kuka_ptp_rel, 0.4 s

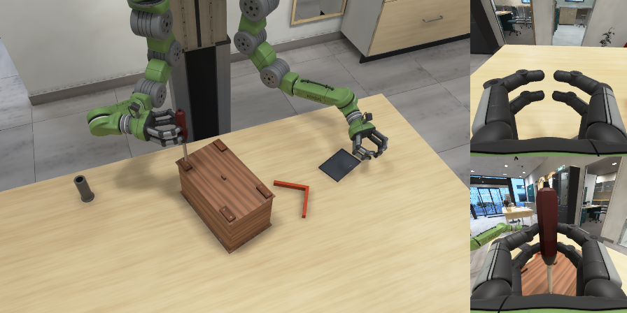R joints 40 -19 67 71 138 -120 71, 498 -223 1129, 50 87 6, 87 -50 -1, 19, tips 18 -18 145, 18 17 145, -18 17 145, -18 -18 145. L joints 35 -12 47 64 69 -49 45, 651 426 909, 97 0 -25, 0 -100 0, 12, tips 18 14 131, 18 -14 130, -18 -14 131, -18 14 130. Torso joints 658. Base. Camera 1341 -361 1988, -61 23 -76, 34 94 0

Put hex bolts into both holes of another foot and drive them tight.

R: PTP_REL {A1 -0.08, A2 0.09, A3 -1.42, A4 -0.88, A5 0.21, A6 0.15, A7 -1.97}
R: GRIP(4.4)
R: SET_index({index_x 0.0, index_y -1.0, index_z -0.9})
L: GRIP(11.6)
